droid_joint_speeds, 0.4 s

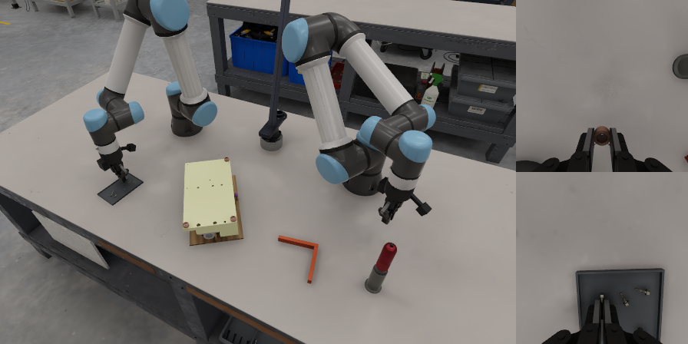R joints -20 8 135 143 90 -10, 474 -430 28, 0 0 -100, 18 98 0, 2. L joints -58 -34 148 114 90 11, 290 540 119, 1 2 -100, 93 -36 0, 18. Camera 1020 484 911, -63 -35 -69, -46 89 -2

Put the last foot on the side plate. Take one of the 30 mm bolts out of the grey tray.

[0.00, 0.00, 0.00, 0.00, 0.00, 0.00, 1.00, 0.81, -0.24, 0.00, -0.24, 0.00, 0.62, 0.86]
